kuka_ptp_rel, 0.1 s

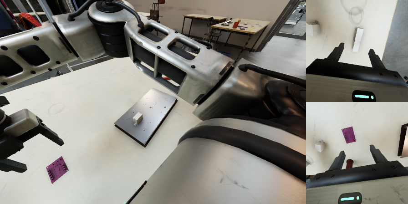R joints 105 -5 -100 81 -70 82 77, 374 103 127, -6 -1 -100, 12 -99 1, 75. L joints 104 77 -107 96 -87 87 3, 414 435 94, 0 0 -100, 28 96 1, 75. Torso joints 309. Base. Head -43 46. Camera 99 -55 423, 51 -48 -72, -69 -73 0

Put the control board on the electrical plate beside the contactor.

R: PTP_REL {A1 -0.66, A2 -1.41, A3 -0.69, A4 -0.89, A5 -1.13, A6 -1.16, A7 0.72}
